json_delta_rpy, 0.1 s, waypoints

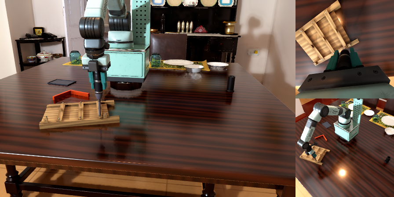R 538 8 159, -19 0 -98, -2 100 0, 34. Camera 1436 313 429, -94 -12 -33, -13 99 1

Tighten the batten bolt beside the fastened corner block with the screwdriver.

{"arm": {"position": {"x": -0.8, "y": 0.9, "z": -0.7}, "rotation": {"roll": 0.7, "pitch": 0.3, "yaw": 0.0}, "grip": 0.26}}
